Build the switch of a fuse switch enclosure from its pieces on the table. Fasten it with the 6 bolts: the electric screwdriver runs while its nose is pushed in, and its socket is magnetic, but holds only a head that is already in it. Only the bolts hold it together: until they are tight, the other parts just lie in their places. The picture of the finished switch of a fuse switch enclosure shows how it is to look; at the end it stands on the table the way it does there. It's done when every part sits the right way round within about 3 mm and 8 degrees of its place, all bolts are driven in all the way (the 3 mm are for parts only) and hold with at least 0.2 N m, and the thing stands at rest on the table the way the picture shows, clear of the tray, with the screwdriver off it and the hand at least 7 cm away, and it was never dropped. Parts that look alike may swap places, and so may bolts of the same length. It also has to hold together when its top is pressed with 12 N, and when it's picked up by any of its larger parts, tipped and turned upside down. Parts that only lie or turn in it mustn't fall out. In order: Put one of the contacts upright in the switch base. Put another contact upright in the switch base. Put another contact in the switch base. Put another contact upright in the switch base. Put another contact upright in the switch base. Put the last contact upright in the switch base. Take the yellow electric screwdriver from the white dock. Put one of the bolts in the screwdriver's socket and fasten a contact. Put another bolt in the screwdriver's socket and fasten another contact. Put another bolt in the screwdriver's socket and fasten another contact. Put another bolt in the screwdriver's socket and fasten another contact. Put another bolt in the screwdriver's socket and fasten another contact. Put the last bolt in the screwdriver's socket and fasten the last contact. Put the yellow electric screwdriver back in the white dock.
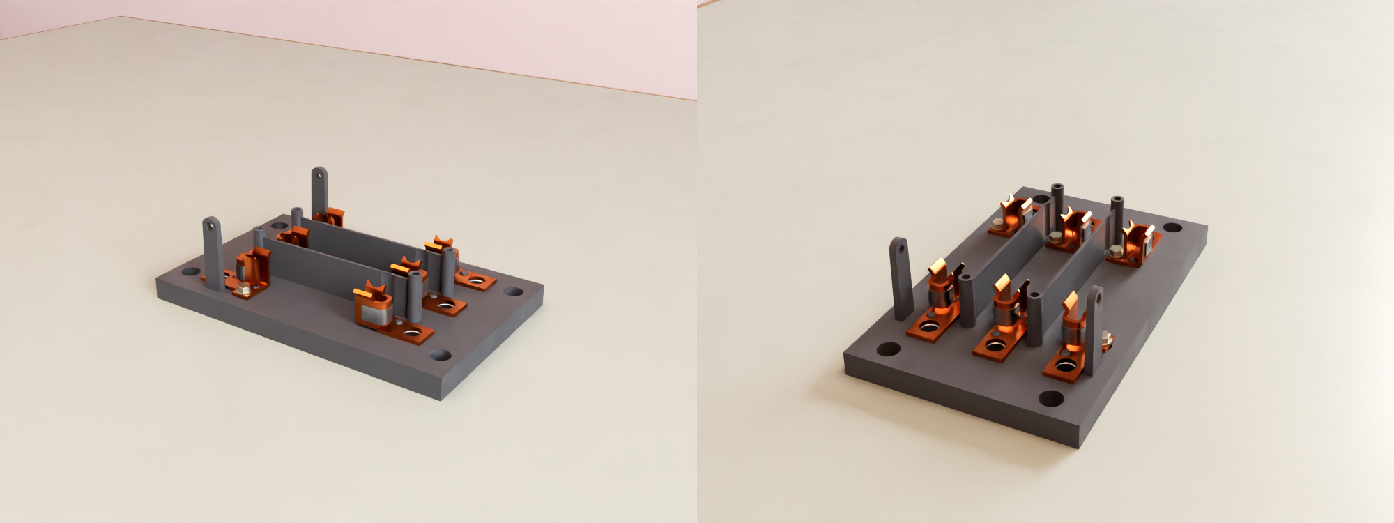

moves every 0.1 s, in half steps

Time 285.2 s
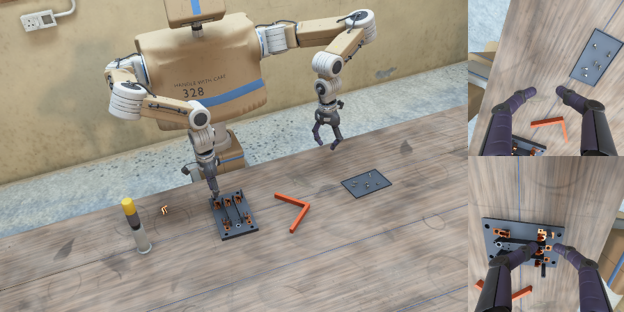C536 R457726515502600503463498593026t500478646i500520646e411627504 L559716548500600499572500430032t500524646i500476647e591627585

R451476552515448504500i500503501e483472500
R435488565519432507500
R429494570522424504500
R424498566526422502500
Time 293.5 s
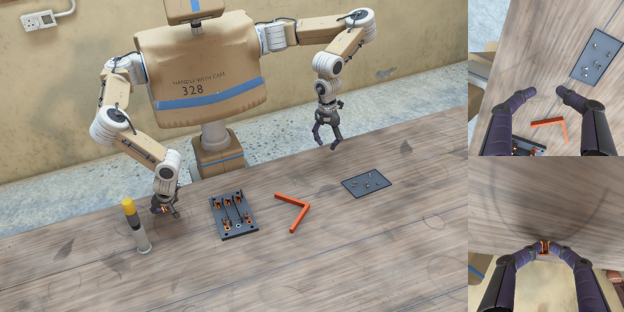C536 R410742514472585544415499448008t500487646i500512647e395643500 L559716548500600499572500430032t500524646i500476647e591626585

R501462502497516502500
R501466504493530504500
R503476505488548508500
R506486506485566510500
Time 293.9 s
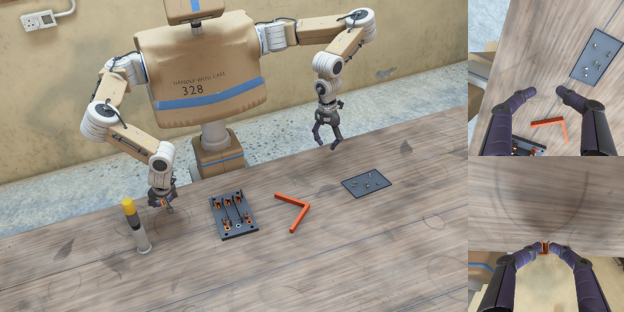C536 R411736514478587544406494466008t500487646i500512647e388639500 L559716548500600499572500430032t500524646i500476647e591626585

R509494506485576510500
R509496506490578509500
R509496506492576510500
R506496506495576511500
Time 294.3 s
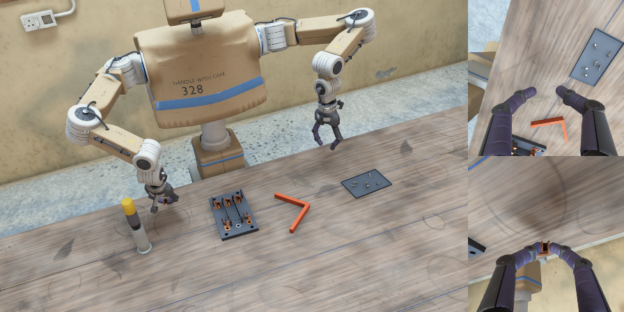C536 R414735515496590544403486521008t500487646i500512647e375641501 L559716548500600499572500430032t500524646i500476647e591626585

R508498504500574510500
R511496505501580509500
R512496507504580509500
R510498508508580509500
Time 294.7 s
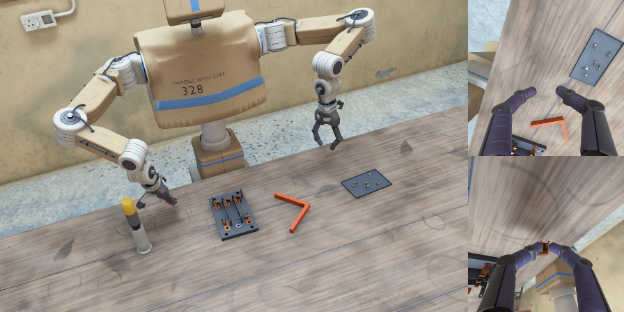C536 R417735516513590541430479568008t500487646i500512647e364644505 L559716548500600499572500430032t500524646i500476647e591626585

R510498508513582508500
R510498508514582507500
R509498506517580508500
R512498507522580507500
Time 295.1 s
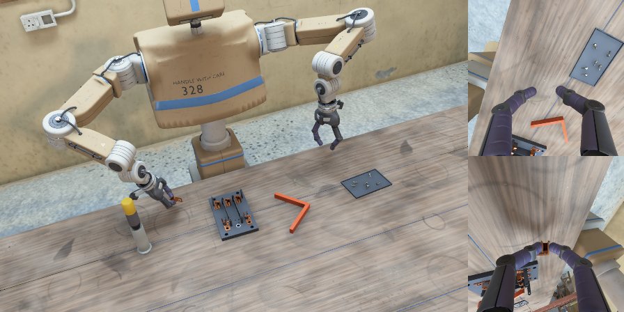C536 R419735516531588537480468593008t500487646i500512647e354649510 L559716548500600499572500430032t500524646i500476647e591626585

R512498507525576505500
R510500508529578504500
R510500508531576503500e464512529
R510498508534574501500
